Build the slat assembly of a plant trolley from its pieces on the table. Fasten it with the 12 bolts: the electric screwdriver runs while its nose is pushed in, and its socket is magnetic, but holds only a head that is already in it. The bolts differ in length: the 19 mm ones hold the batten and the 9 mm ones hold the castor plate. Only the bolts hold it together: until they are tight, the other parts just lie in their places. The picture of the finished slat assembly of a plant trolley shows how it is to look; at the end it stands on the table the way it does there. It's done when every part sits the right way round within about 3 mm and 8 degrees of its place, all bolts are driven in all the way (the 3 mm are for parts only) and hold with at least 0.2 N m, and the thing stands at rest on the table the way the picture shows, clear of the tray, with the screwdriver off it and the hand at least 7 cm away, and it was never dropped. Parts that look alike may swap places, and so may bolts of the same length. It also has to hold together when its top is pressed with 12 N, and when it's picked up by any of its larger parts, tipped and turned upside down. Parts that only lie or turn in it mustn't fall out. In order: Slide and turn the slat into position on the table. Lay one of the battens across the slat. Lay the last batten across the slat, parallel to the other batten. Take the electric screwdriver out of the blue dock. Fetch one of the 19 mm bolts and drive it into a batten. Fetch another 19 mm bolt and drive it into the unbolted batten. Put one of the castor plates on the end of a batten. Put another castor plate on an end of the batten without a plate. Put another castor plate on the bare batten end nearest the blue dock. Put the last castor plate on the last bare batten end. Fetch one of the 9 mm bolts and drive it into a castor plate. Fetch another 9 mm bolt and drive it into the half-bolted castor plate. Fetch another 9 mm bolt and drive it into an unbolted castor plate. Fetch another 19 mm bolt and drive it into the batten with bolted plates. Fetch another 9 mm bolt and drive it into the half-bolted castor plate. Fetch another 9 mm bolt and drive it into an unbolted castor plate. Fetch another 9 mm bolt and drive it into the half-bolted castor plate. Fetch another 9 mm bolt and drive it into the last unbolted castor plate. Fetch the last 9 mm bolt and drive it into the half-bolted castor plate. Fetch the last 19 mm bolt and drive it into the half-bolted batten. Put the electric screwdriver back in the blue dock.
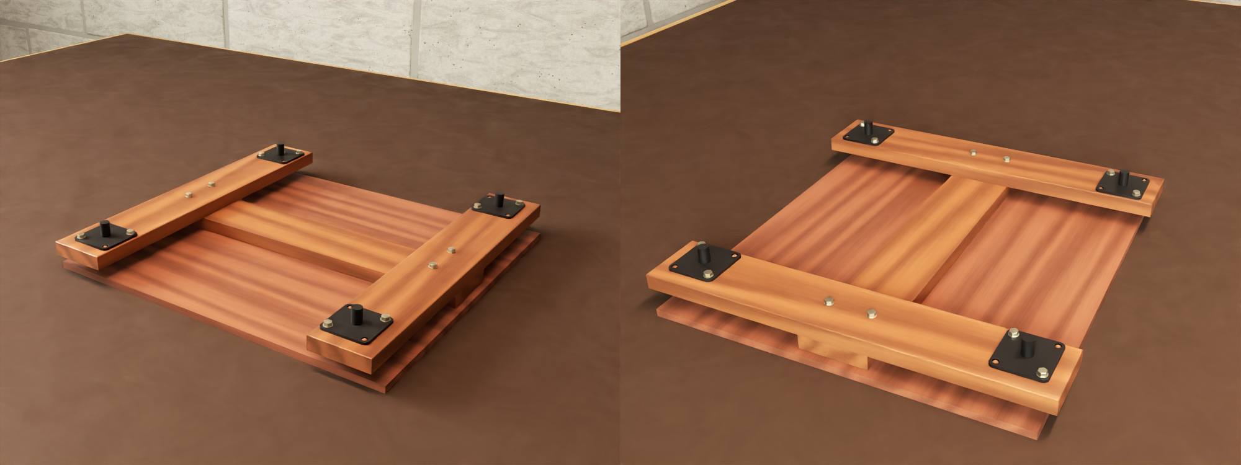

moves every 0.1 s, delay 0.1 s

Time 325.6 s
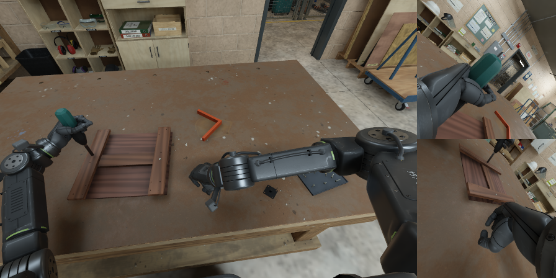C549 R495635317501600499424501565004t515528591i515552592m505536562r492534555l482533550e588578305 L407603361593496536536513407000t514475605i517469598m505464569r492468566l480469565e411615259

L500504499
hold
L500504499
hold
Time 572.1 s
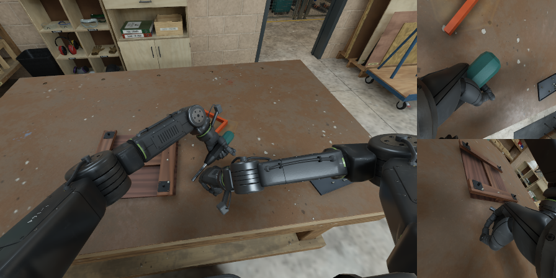C549 R500639317500600499424501565000t515534590i516545591m506537556r492535550l482534545e593578301 L523634347578532446505411455000t513461597i518480593m505466563r492468562l481469560e445588299

R454484512 Li504517481
R454491519
R455495523
R461498521501500500500 Li503516484
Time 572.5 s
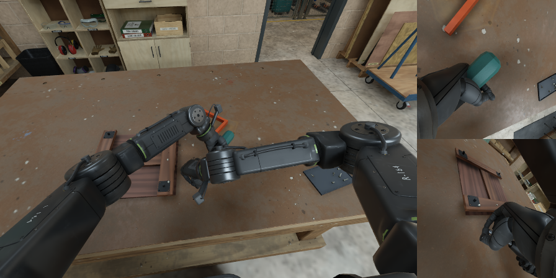C549 R487634321501600498424502565000t515534590i516545591m506537556r492535550l482534545e581577308 L523634347578532446505411455000t513461597i519481592m505466563r492468562l481469560e445588299

R469500517
R481500510
R490500505 Li504517481
hold
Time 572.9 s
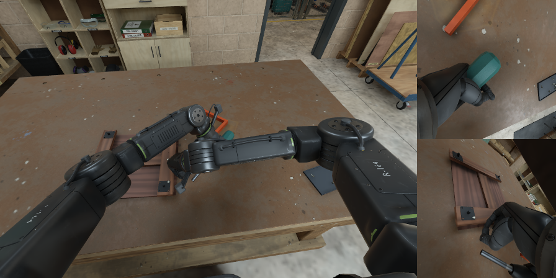C549 R478635327501600499424502565000t515534590i516545591m506537556r492535550l482534545e570578312 L524634347578532446505411455000t513461597i518480593m505466563r492468562l481469560e445588299

hold
Li503516484
hold
hold
Li504518481
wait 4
R503502497
R508507494e506501498
R515513489 Li503516483
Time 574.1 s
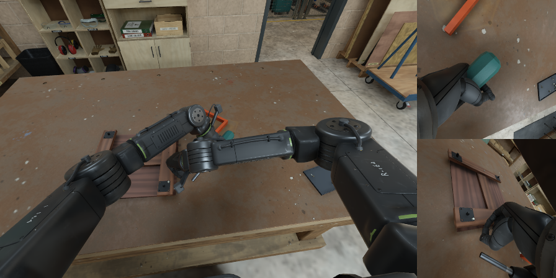C549 R477635327501600499424501565000t515534590i516545591m506537556r492535550l482534545e570578312 L523634347578532446505411455000t513461597i519481592m505466563r492468562l481469560e445588299

R521518485
R522518487
R518513492
R512507496
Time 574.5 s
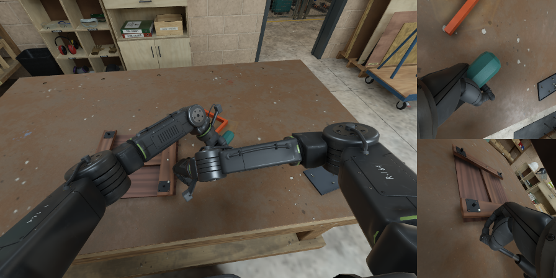C549 R483639324500600499424501565000t515534590i516545591m506537556r492535550l482534545e575580310 L523634347578532446505411455000t513461597i518480592m505466563r492468562l481469560e445588299

hold
R502500499
hold
R500498499
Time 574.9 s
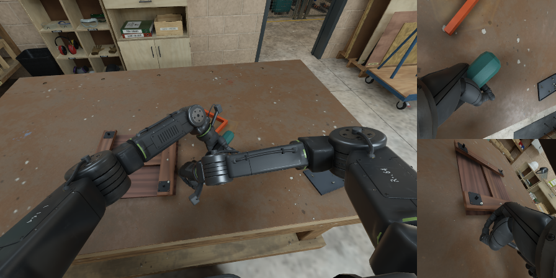C549 R486641323501600499424501565000t515534590i516545591m506537556r492535550l482534545e577581308 L523634347578532446505411455000t513461597i519481592m505466563r492468562l481469560e445588299

hold
R500499499
R500499499t500504498i501496498l500500501 Li503515484
R501498500t501508495i502492495r500500499l500501500
R502497502t501511494i502490494m500500499r500501498l500501499
